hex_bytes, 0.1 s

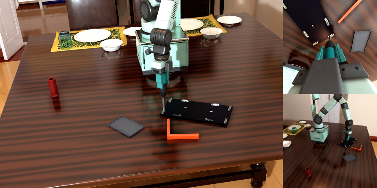R 46 788 1494, 0 100 0, -61 0 -79, 35. Camera 947, -3 49 87, 100 6 0

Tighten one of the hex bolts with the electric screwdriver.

800800800800800800BB5
